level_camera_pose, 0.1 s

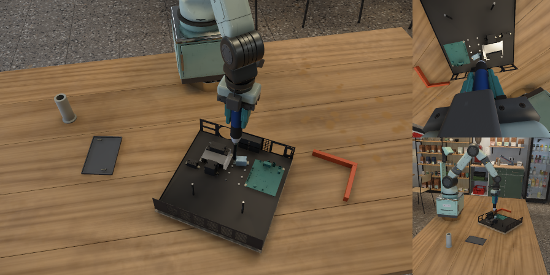R 66 687 638, 0 100 1, -92 -1 40, 32. Camera 892, -2 76 64, 100 2 0
R516672409500600501408499540032

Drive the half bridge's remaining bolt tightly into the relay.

R516671409500600501408500540001
